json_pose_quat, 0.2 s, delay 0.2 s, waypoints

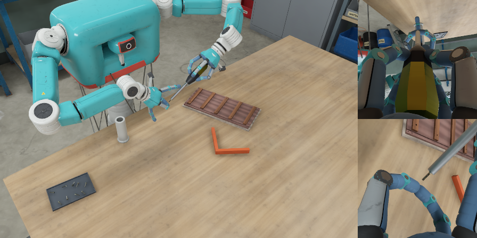R 398 10 99, 13 72 -68, 98 -18 0, 0, tips 0 -5 110, 87 0 116, 0 4 110, -86 0 116. L 419 137 193, -14 -80 -58, 85 21 -49, 26, tips 0 21 120, 21 0 121, 0 -18 120, -18 0 120. Base. Camera 1157 -585 903, -55 48 -68, 66 75 0
{"right": {"position": [0.398, 0.010, 0.099], "rotation": [0.258, -0.703, -0.588, -0.306], "gripper": 0.000, "thumb": [0.000, -0.005, 0.110], "index": [0.087, 0.000, 0.116], "middle": [0.000, 0.004, 0.110], "ring": [-0.086, 0.000, 0.116]}, "left": {"position": [0.419, 0.137, 0.193], "rotation": [0.168, 0.466, 0.758, -0.424], "gripper": 0.026, "thumb": [0.000, 0.021, 0.120], "index": [0.021, 0.000, 0.121], "middle": [0.000, -0.018, 0.120], "ring": [-0.018, 0.000, 0.120]}, "base": [0.000, 0.000, 0.000]}

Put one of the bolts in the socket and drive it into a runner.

{"right": {"position": [0.397, 0.007, 0.104], "rotation": [0.259, -0.705, -0.586, -0.303], "thumb": [0.000, -0.004, 0.109], "middle": [0.000, 0.002, 0.109], "ring": [-0.086, 0.000, 0.115]}, "left": {"position": [0.419, 0.139, 0.194], "gripper": 0.012, "thumb": [0.001, -0.001, 0.107], "index": [-0.019, 0.002, 0.089], "middle": [0.006, 0.015, 0.095], "ring": [0.015, 0.002, 0.094]}}
